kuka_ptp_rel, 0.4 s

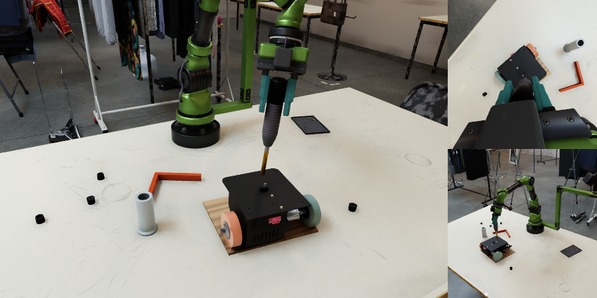R joints -11 15 -9 83 -38 82 20, 469 -25 289, 23 -26 -94, -61 -79 7, 38. Camera 999 -427 557, -77 42 -49, 47 88 2

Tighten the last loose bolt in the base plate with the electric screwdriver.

PTP_REL {A1 -1.33, A2 5.97, A3 0.06, A4 -6.09, A5 -2.95, A6 3.89, A7 -0.89}
GRIP(28.2)
